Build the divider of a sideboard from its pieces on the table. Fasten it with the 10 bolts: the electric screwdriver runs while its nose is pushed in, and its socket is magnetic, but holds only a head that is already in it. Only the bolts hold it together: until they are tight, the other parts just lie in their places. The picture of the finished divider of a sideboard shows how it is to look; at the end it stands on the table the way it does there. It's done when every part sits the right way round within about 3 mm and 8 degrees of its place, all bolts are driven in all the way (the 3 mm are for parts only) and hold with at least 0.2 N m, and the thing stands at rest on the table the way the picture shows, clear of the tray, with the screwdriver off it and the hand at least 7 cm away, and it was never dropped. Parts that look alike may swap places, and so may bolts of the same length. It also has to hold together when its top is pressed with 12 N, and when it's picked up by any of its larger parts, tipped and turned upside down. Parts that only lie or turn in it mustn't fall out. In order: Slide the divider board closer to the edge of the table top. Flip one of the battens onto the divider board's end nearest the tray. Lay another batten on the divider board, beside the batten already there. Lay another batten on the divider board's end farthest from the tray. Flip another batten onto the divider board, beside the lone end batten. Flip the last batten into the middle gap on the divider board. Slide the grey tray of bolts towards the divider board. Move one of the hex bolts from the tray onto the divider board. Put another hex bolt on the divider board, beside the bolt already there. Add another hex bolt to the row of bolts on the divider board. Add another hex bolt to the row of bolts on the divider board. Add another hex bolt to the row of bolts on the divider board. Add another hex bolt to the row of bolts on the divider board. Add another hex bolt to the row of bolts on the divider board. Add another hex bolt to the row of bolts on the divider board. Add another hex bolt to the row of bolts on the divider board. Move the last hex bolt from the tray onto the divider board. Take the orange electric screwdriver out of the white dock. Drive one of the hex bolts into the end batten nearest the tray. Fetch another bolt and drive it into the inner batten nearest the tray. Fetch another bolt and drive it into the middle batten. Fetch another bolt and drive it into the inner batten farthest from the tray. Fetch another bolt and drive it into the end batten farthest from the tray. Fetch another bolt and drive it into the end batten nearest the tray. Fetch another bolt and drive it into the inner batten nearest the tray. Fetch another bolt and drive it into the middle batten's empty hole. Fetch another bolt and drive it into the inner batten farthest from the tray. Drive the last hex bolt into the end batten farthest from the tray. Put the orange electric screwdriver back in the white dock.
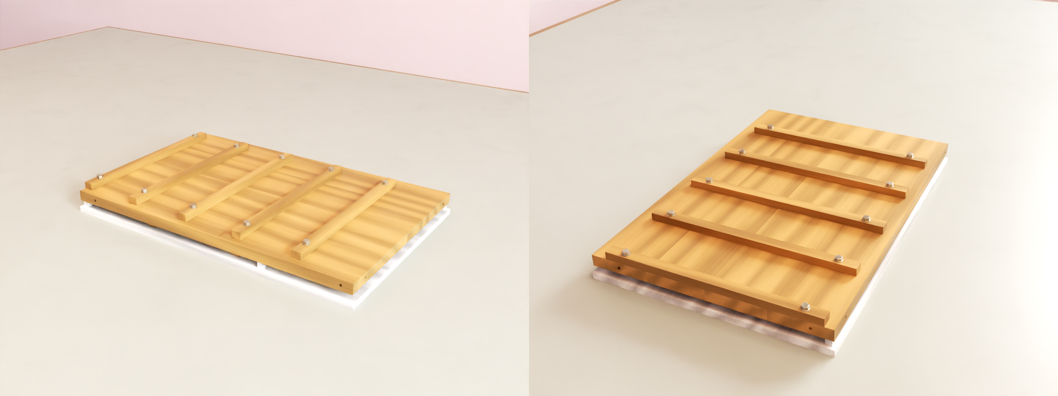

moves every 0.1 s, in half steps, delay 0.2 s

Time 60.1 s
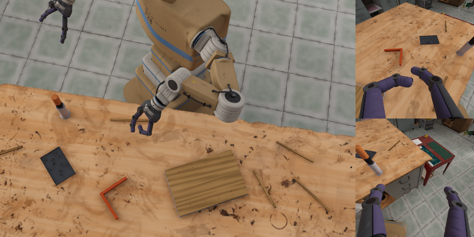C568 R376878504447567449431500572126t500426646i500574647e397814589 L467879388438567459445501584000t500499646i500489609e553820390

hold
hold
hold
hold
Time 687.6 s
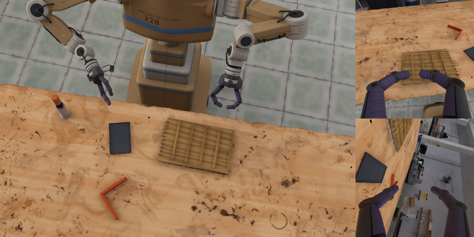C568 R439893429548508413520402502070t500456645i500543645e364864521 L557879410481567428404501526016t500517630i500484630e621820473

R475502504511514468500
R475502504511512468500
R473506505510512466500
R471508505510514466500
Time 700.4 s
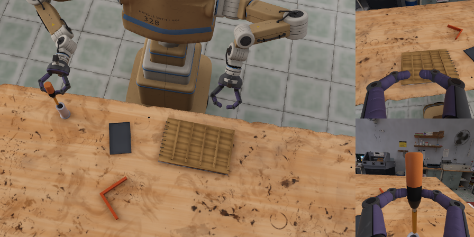C568 R383875425484498401401499516024t500479629i500519630e361862538 L557879410481567428404501526016t500517630i500484630e621820474

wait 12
Ri500479489
hold
hold
Ri500479488
hold
hold
hold
hold
hold
hold
hold
hold
hold
Li500499501
Lt500507506i500493507
Lt500523515i500476516
Lt500542517i500456517
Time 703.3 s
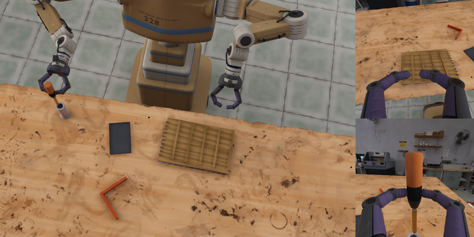C568 R383875425484498401401499516024t500479629i500519630e361862538 L557879410481567428403501526017t500517630i500483631e621820474

Lt500547509i500451509
hold
Lt500518498i500482498
Lt500507499
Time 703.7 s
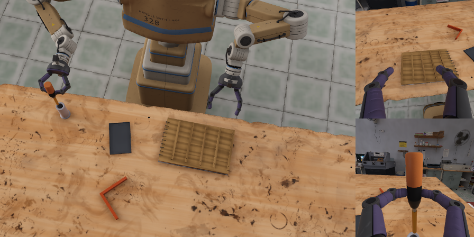C568 R383875425484498401401499516024t500479629i500519630e361862538 L557879410481567428403501526109t500563648i500437649e621820474

hold
hold
hold
hold
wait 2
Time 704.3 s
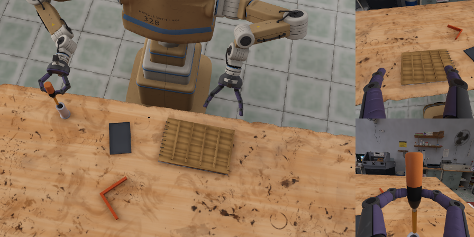C568 R383875425484498401401499516024t500479630i500519630e361862538 L557879410481567428403501526126t500574646i500426647e621820474

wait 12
R503496501501500502500 L501498502501498502500t500498501i500503501
R504498503503498505500 L496498502501496506500t500493502i500511503
R504500503503496510500 L488500504504492512500t500485504i500523505
R504500503503492519500 L479502508508486521500t500476505i500538505
R504502503504488525500 L471504508510482529500t500477503i500535502
R504504504506486530500 L464504509512478537500t500477500i500535497
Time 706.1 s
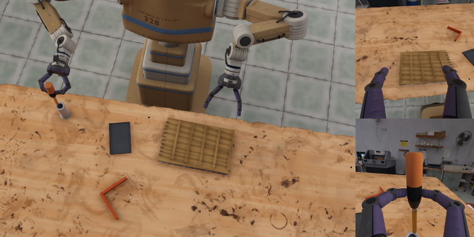C568 R384875425486499401401495514024t500479630i500519630e361862539 L556879410481567428403497523115t500567648i500436650e620820473

R506504504506484535500 L462504508515474539500t500489498i500516496
R506502504506484535500 L463506507515472539500t500510496i500482495
R506504504506484533500 L462506506515474539500t500509495i500476496
R506506504505484536500 L462506506518474540500t500518496i500467497
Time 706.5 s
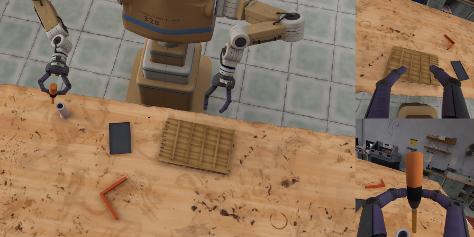C568 R385877426496501400404473504024t500479630i500519630e360859542 L548880412475568431405471505046t500540651i500476650e617819470

R506504504505484536500 L465504506520474539500t500498498i500492498e485500488
R506504504502482535500 L465506506519474537500t500508499i500488499
R508504503502482535500 L464506505519474537500t500505500i500493500
R508504503502482535500 L462508506522474538500t500508500
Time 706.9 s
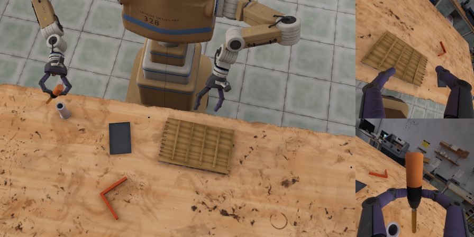C568 R386879426507505400415449492024t500479630i500519630e360856545 L539882413469569435418445481090t500555646i500448647e613819466

R506504504501482533500 L463508507521474537500t500502500i500498500
R506504504501482533500 L464504509521474537500
R506502504502482535500 L464502509523476536500t500496500
R508502503500482536500t500514492i500479489 L466504508525474537500t500492500i500506501e487508488
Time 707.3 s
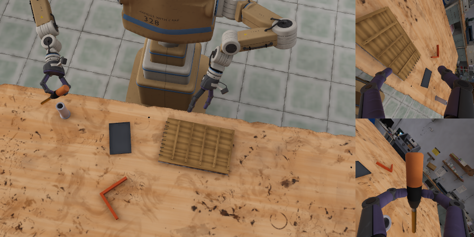C568 R388881426519509402433429481024t500479630i500519630e360855546 L531884414463570439442431457101t500559646i500441647e609820463

R508502503499482534500 L465506506525474537500t500485500i500515501
R508502503498480532500 L465504506524476535500t500477499i500530499
R508500503498480532500 L467504506526476534500t500479498i500529498
R510502502499480534500 L467504506526474534500t500509500i500492499
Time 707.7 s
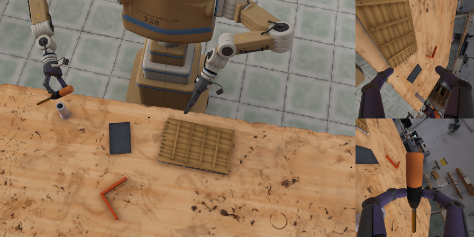C568 R389883427528515405457414473024t500479630i500519630e360854547 L522886415455569443472429435087t500551646i500447648e606822460

R510502502498480532500 L467504506528474533500t500515501i500483500
R508502503497480533500 L467504506528476533500
R506504504497480533500 L467504506528474533500t500501499i500496499
R508502503496480531500 L467504506529476530500t500499499i500499499e485512488
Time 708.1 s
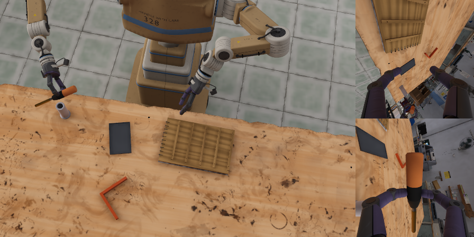C568 R390884427538522410483406470023t500479630i500519630e360854546 L514887416449568448503441419072t500546647i500458647e603825457

R508502503497478533500 L466506508531476531500t500497500i500502500
R507502501497480533500 L468506507531476529500t500499500i500501500
R507502501496478531500 L468506507531476529500t500498500i500503500
R506502499496478531500 L468506507531474531500t500491500i500514500
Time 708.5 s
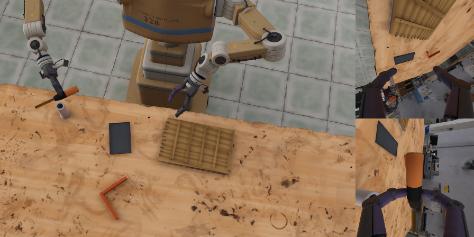C568 R392886427545530416512405472023t500479630i500519630e360855543 L506889417442567453531465412079t500548646i500452647e601828454

R507502501497478530500e500498473 L468506507532476528500t500484499i500525497
R505502502497478530500 L468504507532476528500t500474496i500538491
R505500502496482527500 L473500509528480524500t500504500i500493500
R504502503498490514500 L488500506515490512500
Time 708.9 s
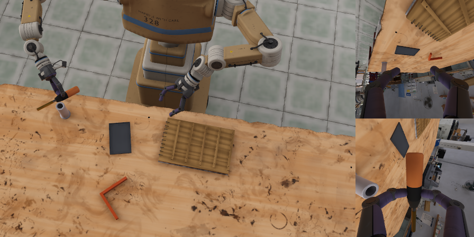C568 R393888427550539423538410479023t500479630i500519630e360855539 L498891419437565458552495415058t500539646i500464646e597833451

hold
hold
hold
hold
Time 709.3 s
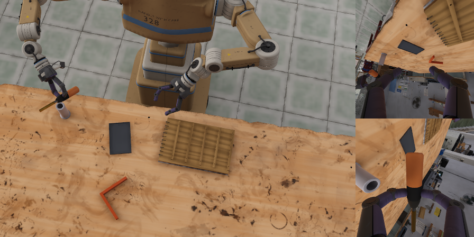C568 R393889427552544427550415485023t500479630i500519630e360855537 L494891420433563460560512421063t500542646i500461646e596835450

R503496501500498504500 L499498503504496504500t500499500i500501500
R507498501496488515500 L486500503516488514500
R509502500496480527500 L473504505530480523500t500498500i500502500
R509504500495478530500 L470506506535476525500t500493499i500510499
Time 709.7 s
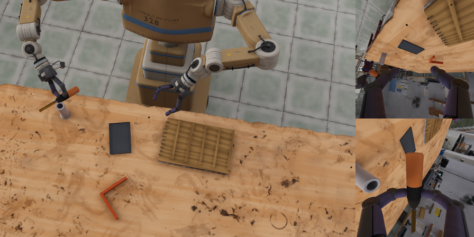C568 R393889427552544427551415485023t500479630i500519630e360855536 L494891420433563460560514421068t500543646i500458646e596836450

R510502502496476531500 L470504506536476527500t500488499i500518498
R511504504496474531500 L469504509536476527500t500499500i500501500e482522491
R511504504496474531500e506490463 L469504509538476526500t500502501
R510504502497476529500 L470502506537478524500t500505501i500492501
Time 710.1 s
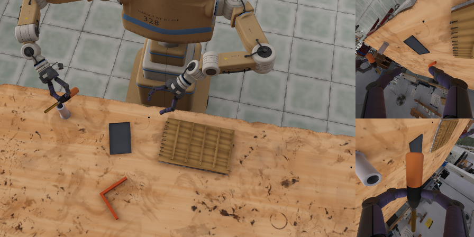C568 R394891427553552434569427498023t500479630i500519630e361854531 L487893421429560464567542439053t500536645i500466646e593841448

R511500499497476529500 L470502506537478524500
R511504499497476529500 L471504505537478524500
R509502500497474529500 L470502506537478524500
R509500504497474529500 L470502506538478521500
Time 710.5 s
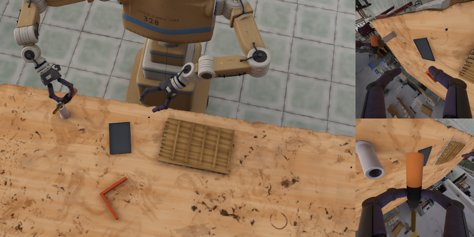C568 R396893427553562442582445515023t500479630i500519630e362852524 L479894422424556467565569467059t500538646i500463646e589845446

R511502504497474529500 L471504505538478521500
R511502504497474529500 L472504507539478523500
R510504502499474530500 L474504506540478522500
R510504502498474528500 L472504507539480520500
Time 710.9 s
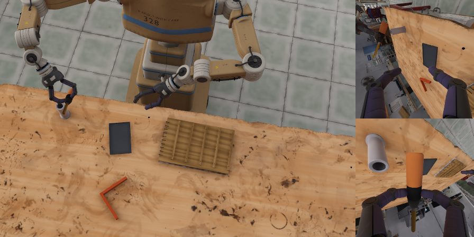C568 R397894427549571450587463533023t500479630i500519630e364849517 L472895423421553470555583500059t500538646i500463646e585852445

R512504501498472528500 L470504506540478522500
R510502502500474527500 L471504508539480520500e477528498
R511502504501474529500e520468468 L471504508539480520500
R513504503500474527500e520458474 L471504505539480519500
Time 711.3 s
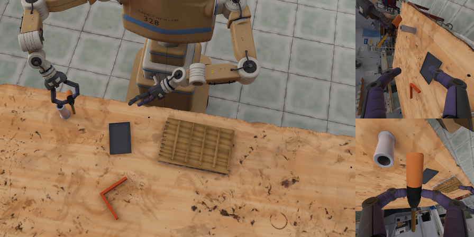C568 R399897427542580458584482551023t500479630i500519630e367846510 L465897424417549472539586534059t500539646i500463646e580859445

R513502503500472527500 L473504505541478520500
R513504503503472528500e528464466 L474504506541480520500
R513502500503472528500 L472502507541480520500
R513502500503474528500e533462468 L471504505541480520500
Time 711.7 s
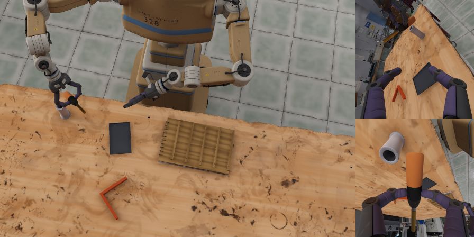C568 R400898428533588466574498568023t500479630i500519630e371839505 L458898425415545474519574564059t500539646i500463646e575866445

R513504503505474527500 L471506505541480520500
R513504503505472527500e539468467 L474504506540480518500
R514506502505472527500i500480489e543466465 L472504507540480518500
R515506504507474528500 L472504507542482517500
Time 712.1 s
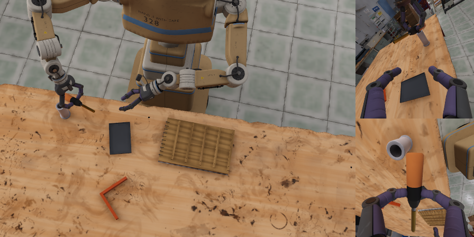C568 R402900427521594474557510581023t500479630i500519630e377831498 L451899426412541475499551586059t500539646i500463646e570873447

R515504504508474525500 L473504505540482518500
R513506503507476523500 L476504505538482517500
R510504502505480520500 L480502505531486513500
R508502503505486513500 L487500505520490508500e482524513
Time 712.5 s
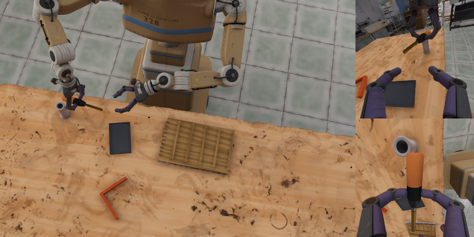C568 R405903428506598482537514592023t500479630i500519630e385826491 L445901427411538475481520596059t500539646i500463646e564880450

R506500504505492509500 L493498504512494505500
hold
L502496504
hold
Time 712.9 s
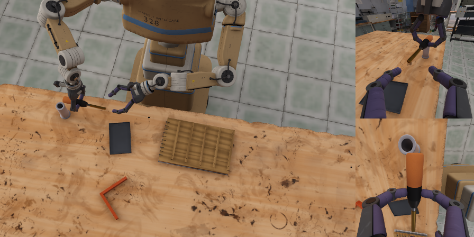C568 R406904428497599486524514596023t500479630i500519630e391824487 L441902427411537474473501596059t500539646i500463646e561885453

hold
hold
B501502500
B505509500
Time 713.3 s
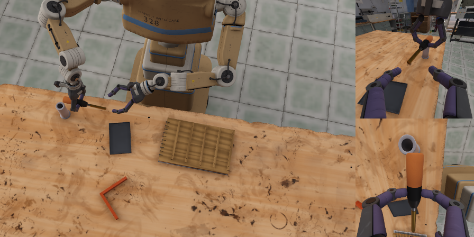C568 R406904428497599487524514596023t500479630i500519630e391824487 L441901428411536474473501596059t500539646i500463646e560885453

R505494502498500501500 B512520500
R508494498 B519530500
B524539500
B528546500
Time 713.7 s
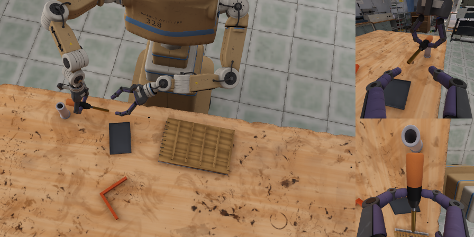C568 R411904424497599486524515596023t500479630i500519630e395824484 L446901423411536474473501596059t500539646i500463646e565885450

B531551500
B533554500
B533553501
R500496504 B531551501
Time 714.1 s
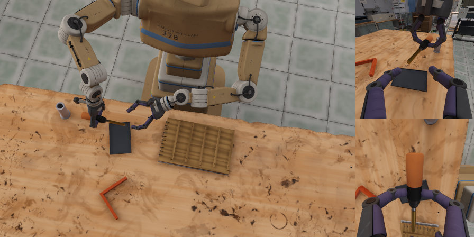C568 R429904407497599486524515596023t500479630i500519630e412824469 L464901407410536474473501596059t500539646i500463646e582885434

B528545500
B524538500
B518530500
Rt500514491 B511519500
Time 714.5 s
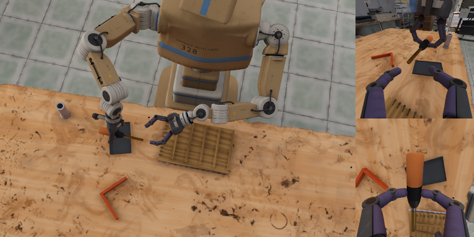C568 R448904391497599486524515596023t500479630i500519630e431824452 L483901391410536474473501596059t500539646i500463646e601885418

B505508500
hold
hold
hold
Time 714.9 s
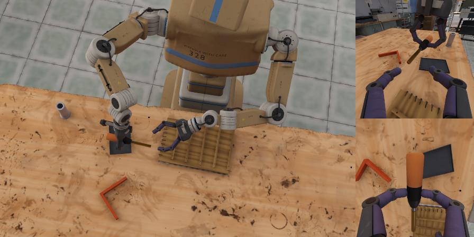C568 R454904386496599486524515596023t500479630i500519630e439824446 L489901385410536474473501596059t500539646i500463646e609885411

hold
hold
hold
hold
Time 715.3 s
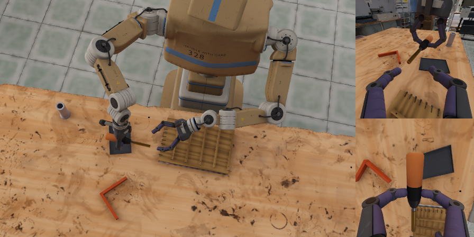C568 R454904386497599486524514596023t500479630i500519630e439824445 L489901385411536474473501596059t500539646i500463646e609885411

hold
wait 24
R504500503 L503500501
R505508502 L504506500
R506522499 L504516500
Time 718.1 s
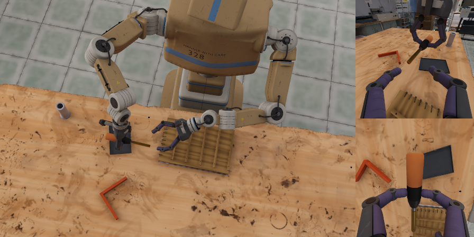C568 R454904386497599486524515596023t500479630i500519630e439824445 L489901386411536474473501596059t500539646i500463646e608885411

R508540498499498498500 L504530500
R508554498499496498500 L507542501
R506564499 L507550501
R508562498497498499500 L508554503
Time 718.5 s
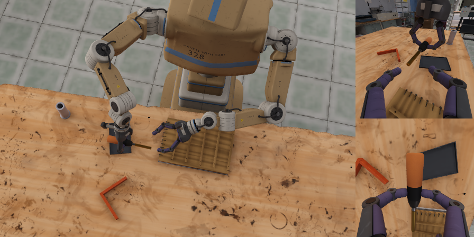C568 R455912385498599486523514596023t500479630i500519630e439828444 L489907385411536474473501596059t500539646i500463646e609887412

R512556501497498499500 L509554500e503522514
R513542503 L509544500
R513530503 L507534501
R510516502 L504520500
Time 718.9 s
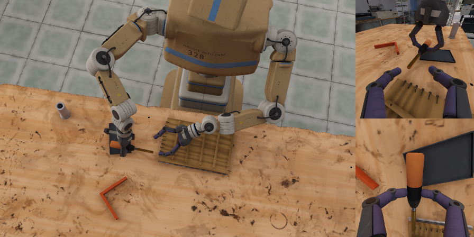C568 R456926384499599485522515597023t500479630i500519630e438836442 L490919385411536474473501596059t500539646i500463646e610893415

R510508502 L502510504
R507500501 L501502502
R504496500
hold
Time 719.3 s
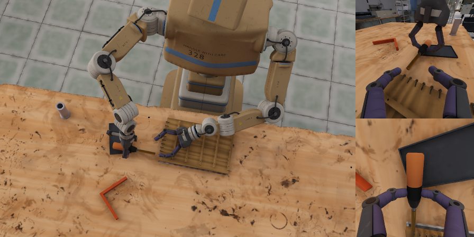C568 R458930384499599485522515596023t500479630i500519630e439839440 L491924385410536474473501596059t500539646i500463646e610895417

hold
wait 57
R504496503500498500500 L504498503
R506498504 L503502505
R509500504t500514492 L505506509
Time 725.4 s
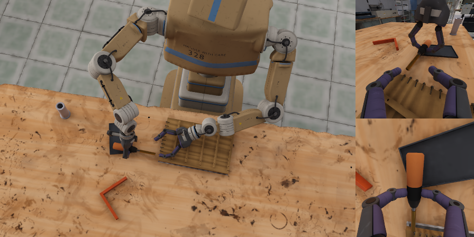C568 R458930384499599485522515596023t500479630i500519630e439839440 L491924385410536474473501596059t500539646i500463646e610895417

R511500504 L505508511
R513500503499500498500 L505510509
R513500503 L503508505
R510498502i500481490 L504504503
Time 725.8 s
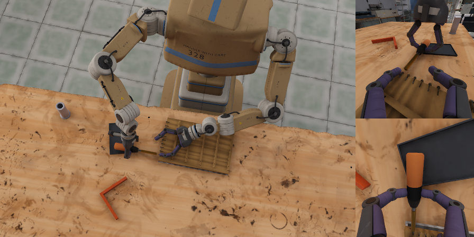C568 R460931384499599485521515597023t500479630i500519630e439840440 L491926386411536474473501596059t500539646i500463646e610896418

R507496501t500513492
R505496502 L503498501
L503498501
hold
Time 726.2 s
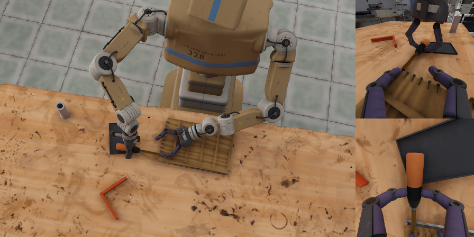C568 R461932384500599485521515597023t500479630i500519630e440840439 L491927386410536474473501596059t500539646i500463646e611897419

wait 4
L501500502
L501504502
L504504503
L504504503
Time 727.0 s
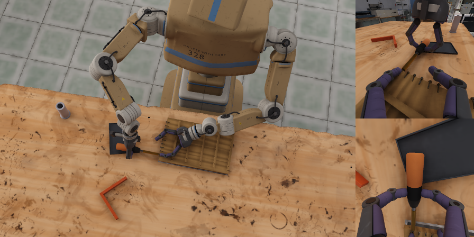C568 R462932384500599485521515597023t500479630i500519630e440840439 L491927386411536474473501596059t500539646i500463646e611897419

hold
L502504504
hold
Li500500501
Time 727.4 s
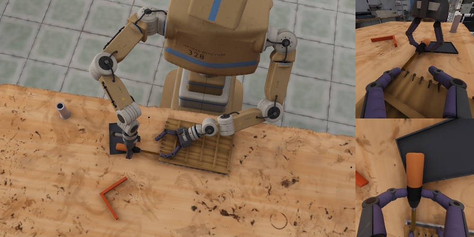C568 R462932384500599485521515597023t500479630i500519630e440840439 L491928386410536474473502596060t500539646i500462646e610898419

hold
hold
Le491530527
R503496501
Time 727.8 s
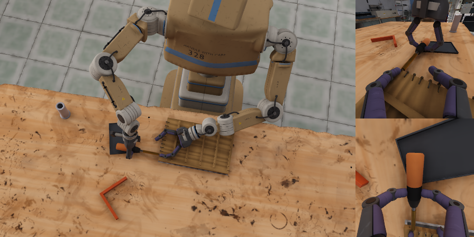C568 R462932384500599485521515597023t500479630i500519630e440840439 L491928386410536474473502596061t500539646i500461647e610898419

R505496502 Li500502500
hold
R505496502 Li500503500
R507494501
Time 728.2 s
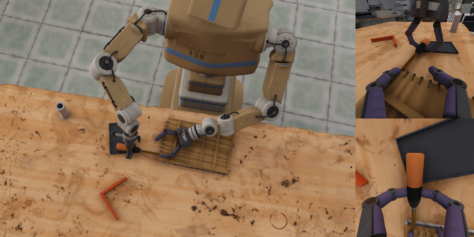C568 R462932384500599485521515597023t500479630i500519630e440840439 L491928386410536474473502596061t500539646i500460647e610901422

R507496501
R510496502 Li500504500
R512496501 Li500504499
R513496500
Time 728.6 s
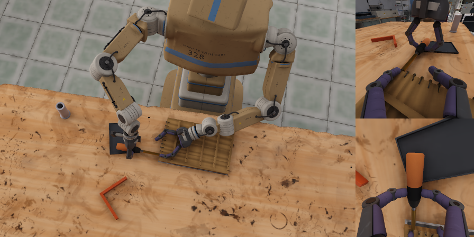C568 R462932384499599485521515597023t500479630i500519630e440840439 L491928386410536474472502596061t500539646i500460647e610902422

R513496500 Li500504499
R513496500
R514494502 Li500504500
hold
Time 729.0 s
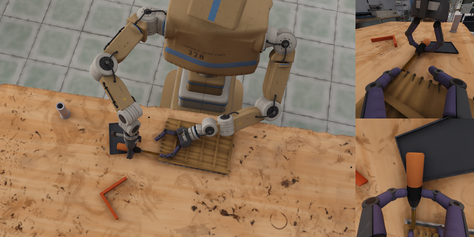C568 R463932384499599485521515597023t500479630i500519630e441840439 L491928386410536474473502596061t500539646i500461646e610902422

Li500505500
Rt500514494i500479488 Li500501500
R497508504t500512497i500483492
R493510504t500505503i500493500 Li500498500
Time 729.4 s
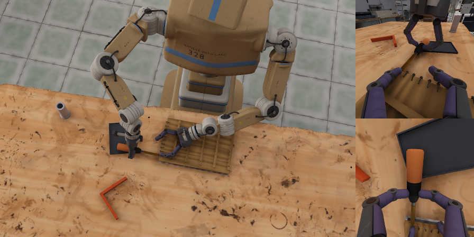C568 R464930384499599484521516597010t500485624i500511625e441840438 L492928387410536474473502596057t500539646i500464646e610902422

R489508505t500502504i500499503 L503500501
Rt500499505i500503505 L503496501i500497501
Rt500497505i500505505 L502492499
R491512505t500495506i500506506 L500488500
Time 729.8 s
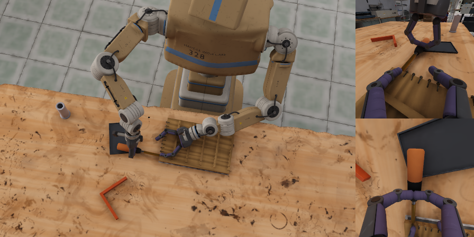C568 R464930384500599484521515597000t500492623i500504623e441839439 L492928386410536474473501596058t500539646i500464646e610901422

R489512505t500494506i500507506 L499486498
R485512505i500508506 L499486498
R481512507t500493506i500509506 L496486497
R479512508 L496488496
